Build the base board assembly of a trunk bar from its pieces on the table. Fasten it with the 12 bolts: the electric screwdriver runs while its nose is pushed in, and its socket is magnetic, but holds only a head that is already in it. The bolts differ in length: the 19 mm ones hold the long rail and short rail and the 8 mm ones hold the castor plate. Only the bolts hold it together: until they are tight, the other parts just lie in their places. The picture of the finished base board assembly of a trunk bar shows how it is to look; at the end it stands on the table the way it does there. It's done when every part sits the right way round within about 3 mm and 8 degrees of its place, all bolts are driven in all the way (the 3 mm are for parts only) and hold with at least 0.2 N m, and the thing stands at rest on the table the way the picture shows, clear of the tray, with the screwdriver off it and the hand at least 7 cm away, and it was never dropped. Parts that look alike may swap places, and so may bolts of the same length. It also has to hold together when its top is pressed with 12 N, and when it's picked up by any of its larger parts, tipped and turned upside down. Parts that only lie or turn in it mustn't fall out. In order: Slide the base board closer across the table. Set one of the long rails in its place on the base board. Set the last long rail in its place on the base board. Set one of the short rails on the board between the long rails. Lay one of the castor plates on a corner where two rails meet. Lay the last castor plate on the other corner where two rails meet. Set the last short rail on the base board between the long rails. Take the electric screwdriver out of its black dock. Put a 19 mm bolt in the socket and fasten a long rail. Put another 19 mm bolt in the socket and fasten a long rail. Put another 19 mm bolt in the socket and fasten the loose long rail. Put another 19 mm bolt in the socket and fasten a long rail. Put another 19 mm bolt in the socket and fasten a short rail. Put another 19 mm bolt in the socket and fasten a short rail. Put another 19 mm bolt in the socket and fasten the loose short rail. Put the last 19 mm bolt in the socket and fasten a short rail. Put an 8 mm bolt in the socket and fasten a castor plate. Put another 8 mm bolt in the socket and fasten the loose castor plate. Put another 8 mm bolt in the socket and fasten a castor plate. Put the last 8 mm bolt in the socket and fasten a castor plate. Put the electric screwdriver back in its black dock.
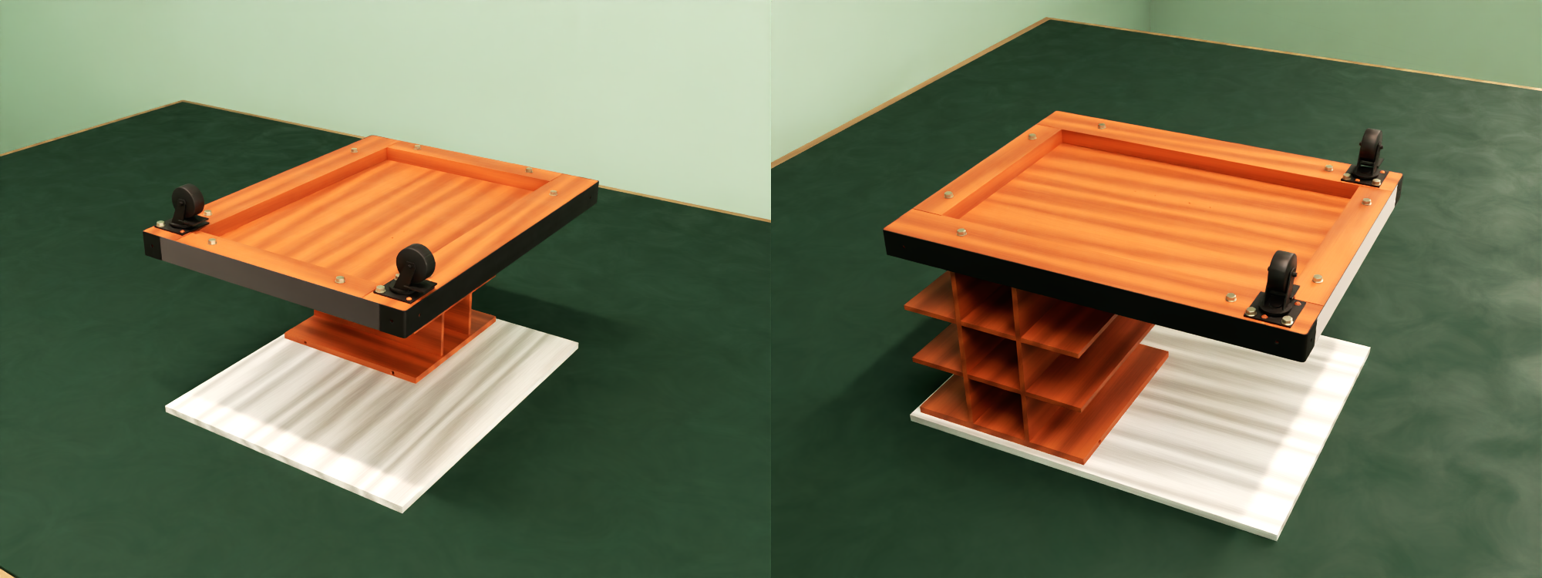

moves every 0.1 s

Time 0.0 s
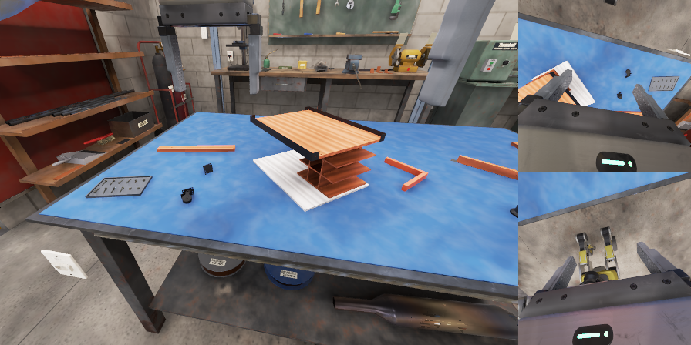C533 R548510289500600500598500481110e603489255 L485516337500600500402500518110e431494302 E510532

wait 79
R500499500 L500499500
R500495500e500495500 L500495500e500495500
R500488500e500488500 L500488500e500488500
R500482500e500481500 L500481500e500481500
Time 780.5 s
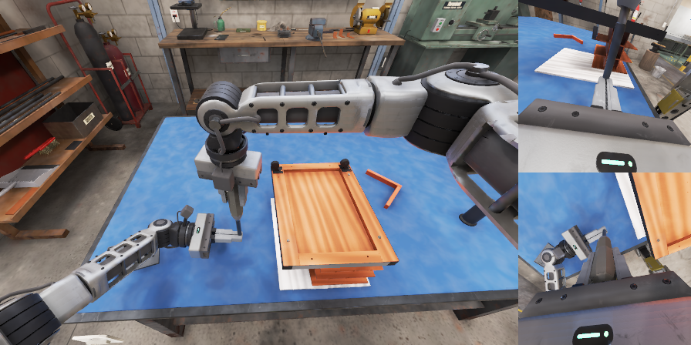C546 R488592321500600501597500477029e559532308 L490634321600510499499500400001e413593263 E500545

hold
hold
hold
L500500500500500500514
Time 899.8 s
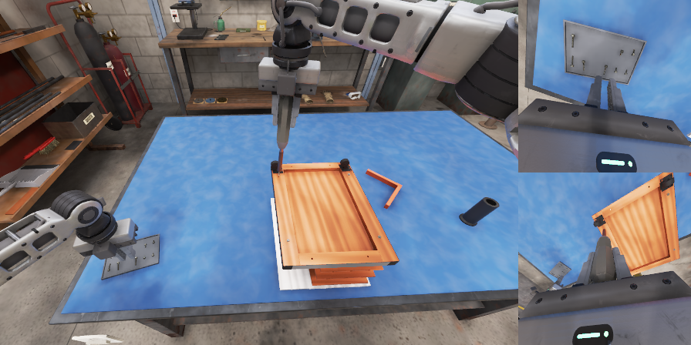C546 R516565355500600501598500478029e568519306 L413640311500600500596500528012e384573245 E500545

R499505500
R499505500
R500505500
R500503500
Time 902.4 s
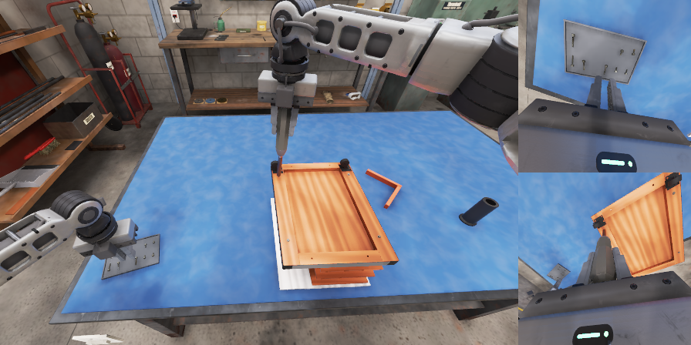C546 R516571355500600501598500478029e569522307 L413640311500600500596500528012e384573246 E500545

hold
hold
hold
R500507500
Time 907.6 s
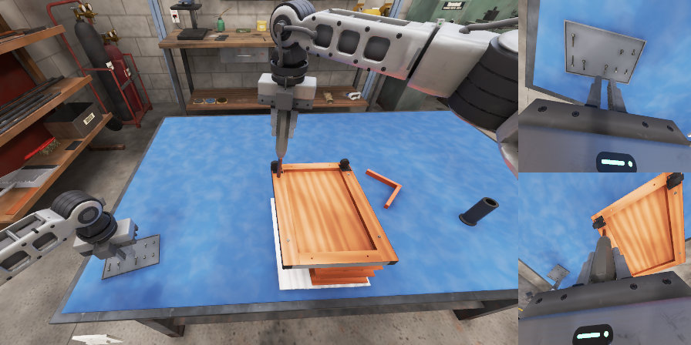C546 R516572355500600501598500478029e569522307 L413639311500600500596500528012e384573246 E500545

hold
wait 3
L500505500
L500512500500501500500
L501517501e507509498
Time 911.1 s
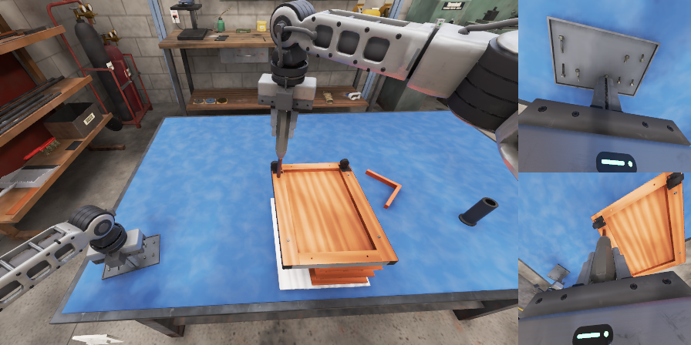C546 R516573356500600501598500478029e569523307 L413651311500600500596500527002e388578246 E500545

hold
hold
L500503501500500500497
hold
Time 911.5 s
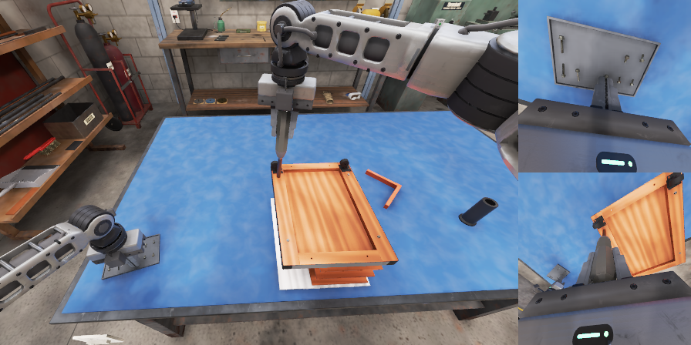C546 R516573356500600501598500478029e569523307 L413652311500600500596500527002e388578246 E500545

hold
L500503501500500500504
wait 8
L500500501
L500492501500499499500
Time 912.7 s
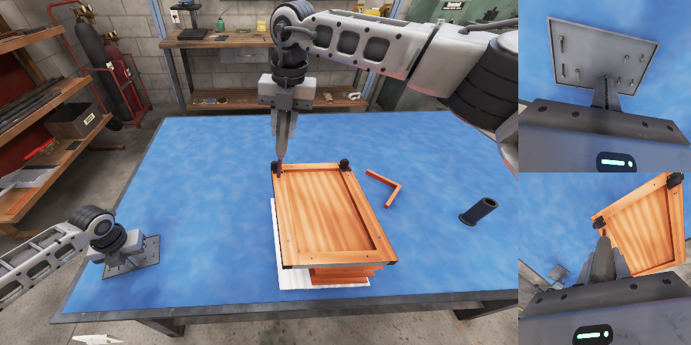C546 R516573356500600501598500478029e569523307 L413651311500600500596500526002e388578246 E500545

L503483501500495498500
R500508500 L508476502499486496500
L514477502498477492500
L519484503497469490500
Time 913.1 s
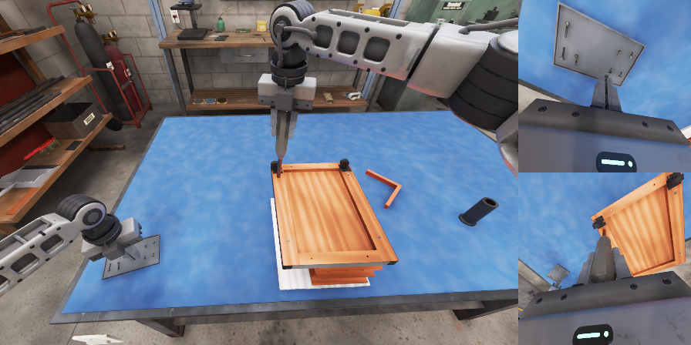C546 R516573355500600501598500478029e569523307 L417642312508600500586493550002e387577245 E500545

L522492503496465488500
L523497503494464488500e513516496
L522499503492464488500
L523500503491464488500
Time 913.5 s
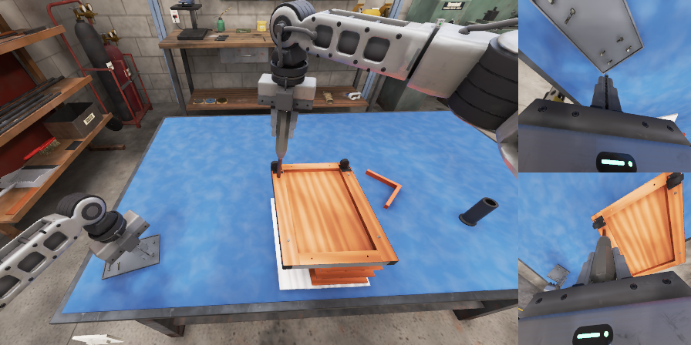C546 R516573355500600501598500478029e569522307 L426640312524597500553487584002e391583244 E500545

L523500504489465488500
L523501505487465488500
L523500506486466488500
L523500505485466488500
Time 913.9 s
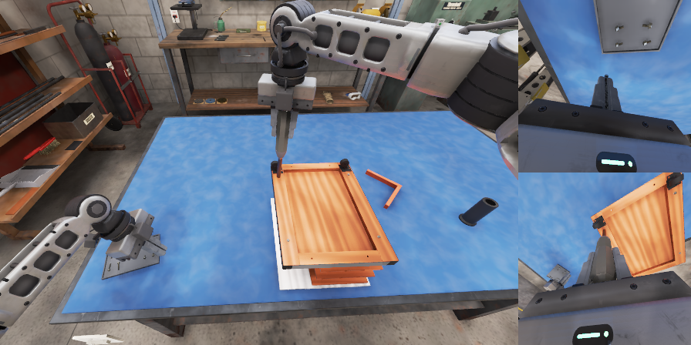C546 R516573355500600501598500478029e569523307 L437640314543590500497502600002e398589244 E500545

L524499504483467488500e521516500
L523499504481468488500
L524499504480469488500
L523498504479470488500
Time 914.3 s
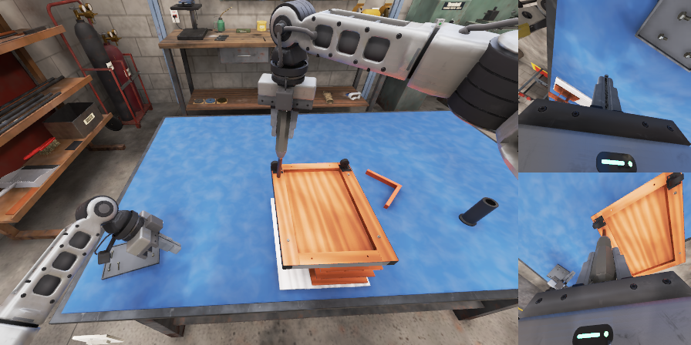C546 R516573355500600501598500478029e569522307 L447639316559581500455533583002e407595244 E500545

L523497503477471488500
L523497503476472488500
L523498504475473488500
L523499503473474487500
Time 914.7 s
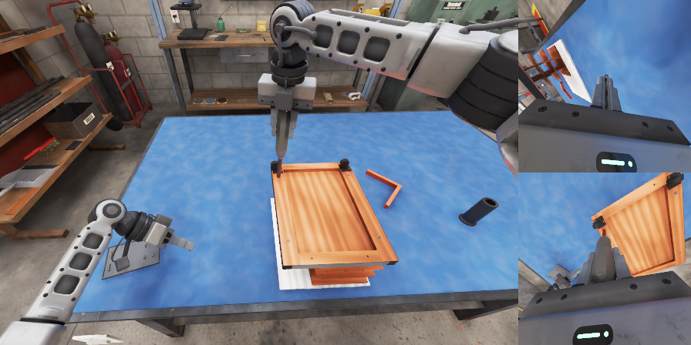C546 R516573355500600501598500478029e569522307 L455638317571571499438562548002e415599245 E500545

L522499503472475488500
L522498504471477488500
L522497504470478488500
L522498504469479488500
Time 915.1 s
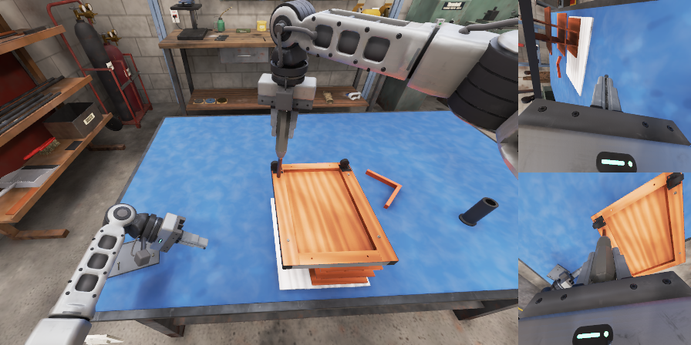C546 R516573355500600501598500478029e569522307 L466637318584554499446583488002e423602247 E500545

L522498504469481488500
L521497506468482488500
L521497506467484488500
L520498505466485488500
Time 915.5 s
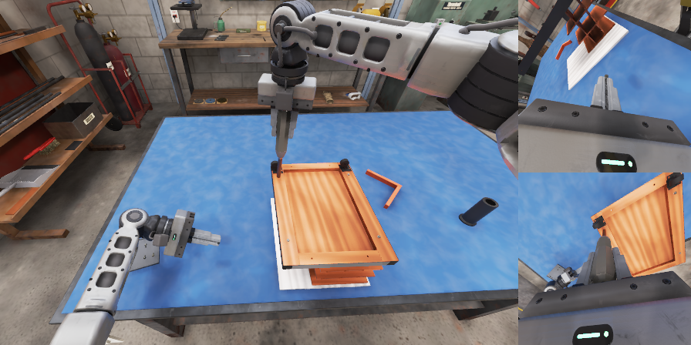C546 R516573355500600501598500478029e569522307 L475636320593538499470573438002e431603249 E500545

L519498504465487488500
L519498503464488488500
L520497504464490488500
L521497503464492488500
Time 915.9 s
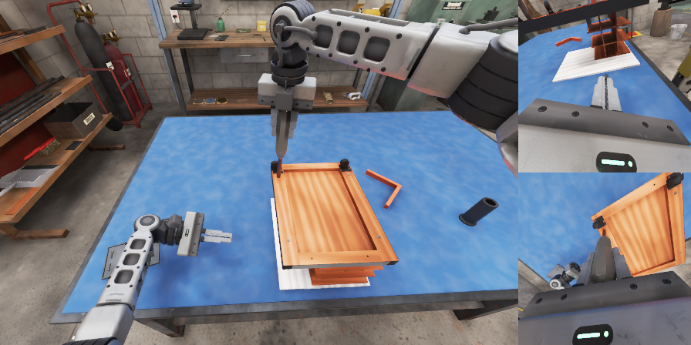C546 R516573355500600501598500478029e569522307 L483634321598520499492533406002e437603252 E500545

L519497503467494489500
L515498503474496492500
L510500503483498495500
L505500502492499497500
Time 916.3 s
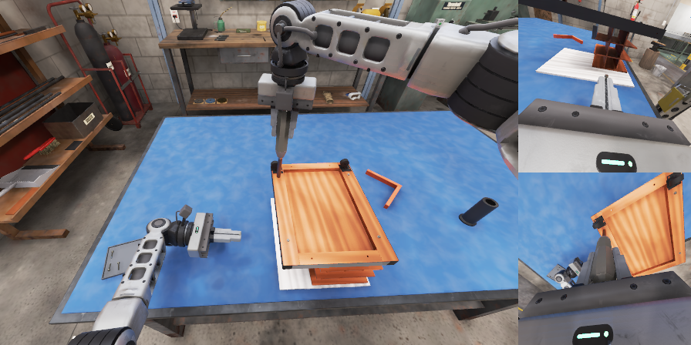C546 R516573355500600501598500478029e569522307 L489634322600510499499500400002e442603255 E500545

L501500501498499499500
hold
hold
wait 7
R500503500
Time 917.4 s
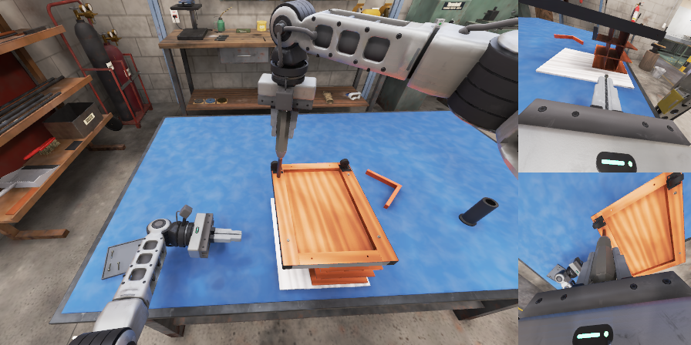C546 R516573355500600501598500478029e569522307 L489634322600509500500500400002e442603255 E500545

R499496500
R499486500
R500478499
R497466495
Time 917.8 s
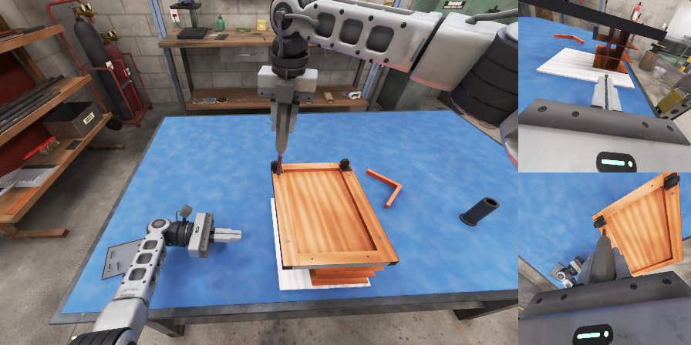C546 R516567355500600500598500478029e568520306 L489634322600509500500500400002e442603255 E500545

R492464490
R483472480
R475486468
R470496460
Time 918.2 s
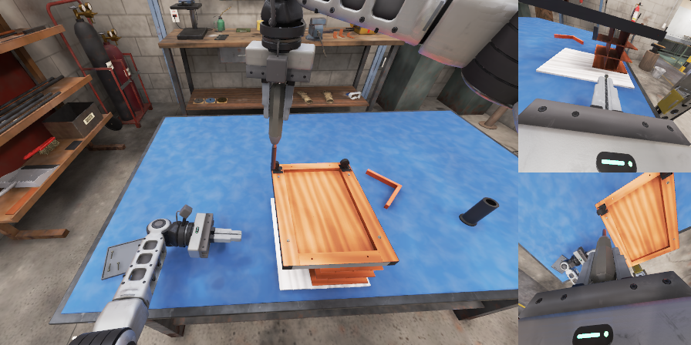C546 R509557347500600501598500478029e567514305 L489634322600509500500500400002e442603255 E500545

R469498458
R468499459
R468501461
R471512466
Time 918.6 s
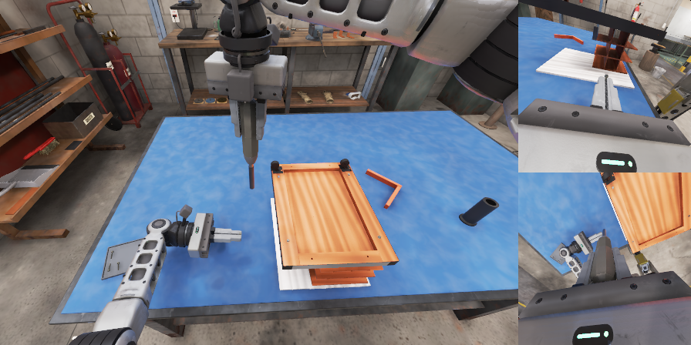C546 R497556332500600501598500478029e562513305 L489634322600509500500500400002e442603255 E500545

R476526472
R485539482
R494547493
R499548499
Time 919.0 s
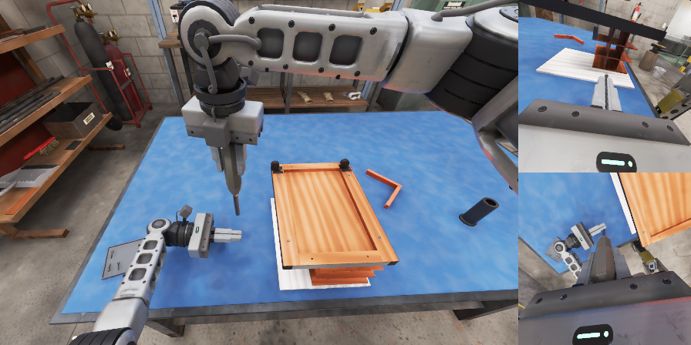C546 R488569321500600501598500478029e559520307 L489634322600509500500500400002e442603255 E500545

R501543501
R501533500
R501522499
R501511500
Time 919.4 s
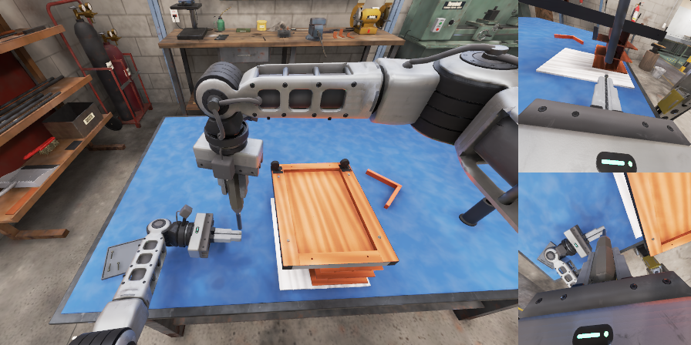C546 R488587321500600500598500478029e559528308 L489634322600509500500500400002e442603255 E500545

R500503500
hold
hold
R500499500
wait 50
R500502499
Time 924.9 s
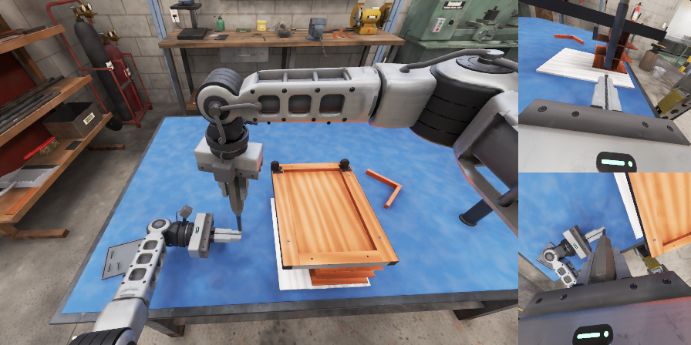C546 R488588321500600500598500478029e559528308 L489634322600509500500500400002e442603255 E500545

R500506497
R501508497
R501508498
R500507499
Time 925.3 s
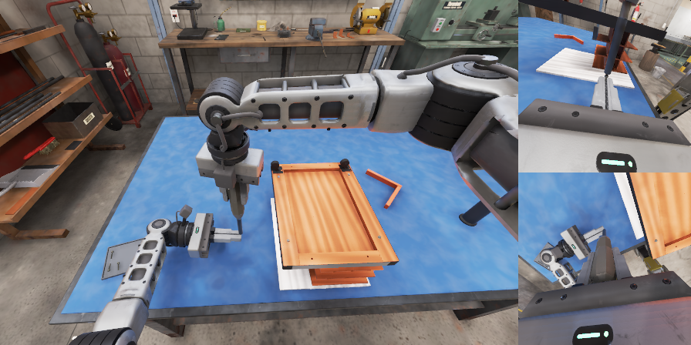C546 R489591321500600500598500478029e559530308 L489634322600509500500500400002e442603255 E500545

R500506499
R501506499 L501498500
R501507499
R501507500
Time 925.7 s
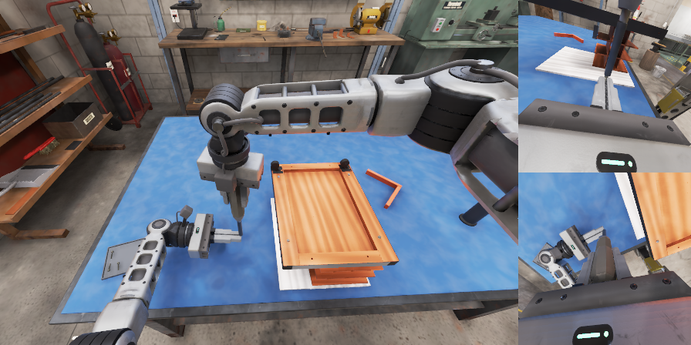C546 R489593320500600500598500478029e560531308 L489634322599510500500500400002e442603255 E500545

R500508500
R501508500
hold
R501502500 L499497501500500499500
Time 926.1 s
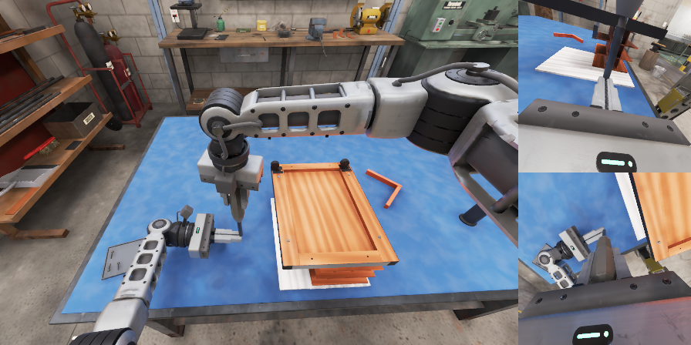C546 R489594320500600501598500478029e559531308 L489634322599510499499500400002e442603255 E500545

R501498500
R500497499
hold
hold
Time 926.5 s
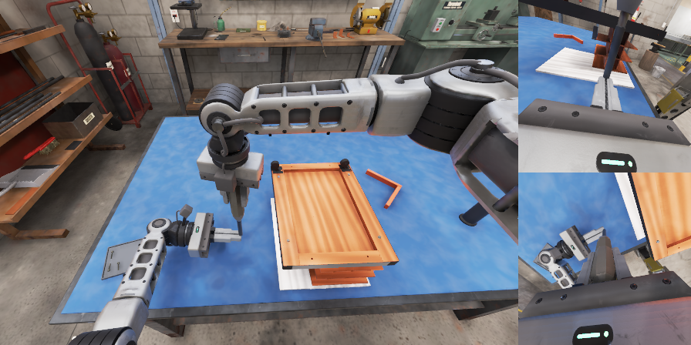C546 R489593321500600501598500478029e559531308 L489634322600510499499500400002e442603255 E500545

hold
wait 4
L500500500500500499515
L500500500500500499510
hold
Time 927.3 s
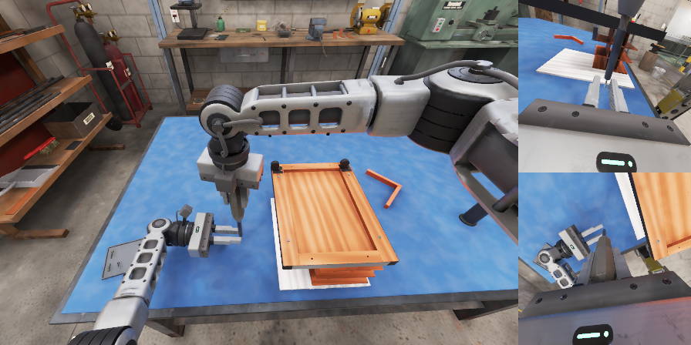C546 R489593320500600501598500478029e559531308 L489633322600509499499500400013e442603255 E500545

hold
hold
hold
hold
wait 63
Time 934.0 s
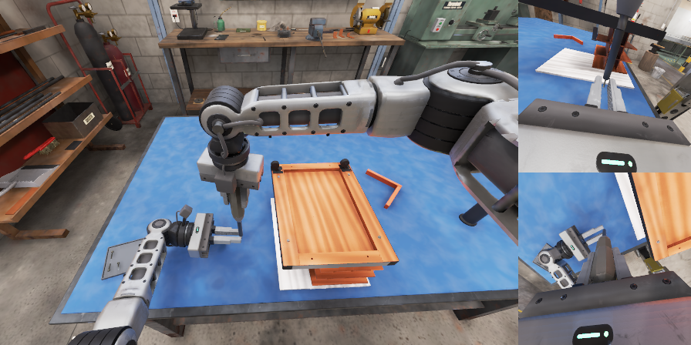C546 R489593320500600501598500478029e559531308 L489634322600509499499500400012e442603255 E500545

R501496500 L496499499
R502488500 L488499499501500501500
R502479500 L477499498507501503500
R501472501 L468500498517502506500
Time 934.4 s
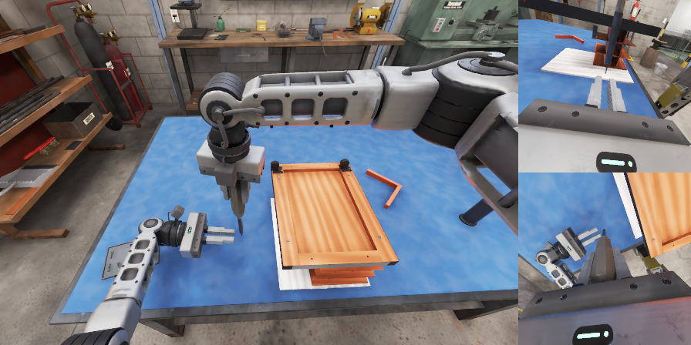C546 R489588320500600500598500478029e560529308 L482633321599512499498507400012e440603255 E500545

R500465500 L465500497526504509500
R498456500 L469501497532506511500
R497451499 L474502496535508512500
R500449498 L477502495536510513500e487500491
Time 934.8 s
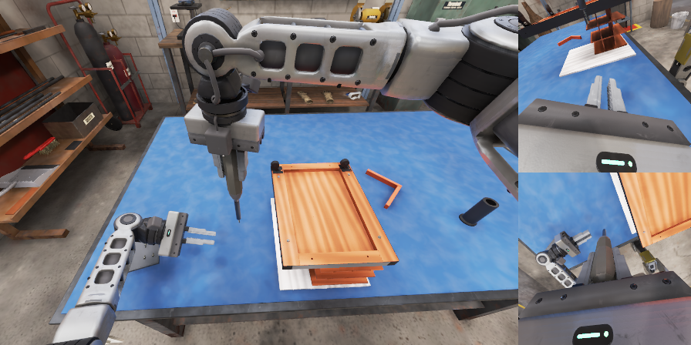C546 R489569320500600500598500478029e560520307 L470634320596528499484551416012e431603252 E500545

R509454496 L478501495536512513500
R522463493 L479501495535514512500
R534475489 L479501495534516513500
R544488485 L478501495534517513500
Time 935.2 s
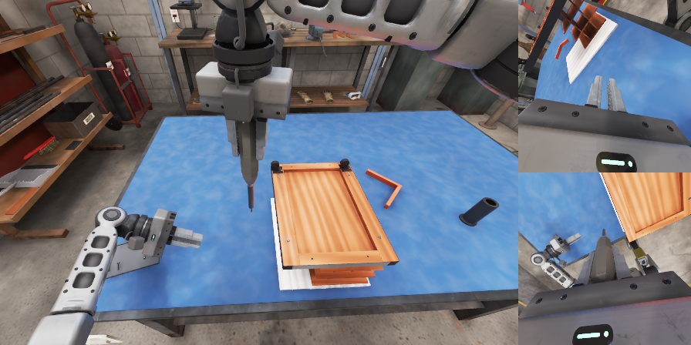C546 R499555316499600501598501478029e567513305 L460634318589546499458580457012e425602248 E500545

R548496483 L478500495533518512500
R549499483 L477501496532520512500
R548500484 L477501496531522513500
R548503484 L477501496530523513500
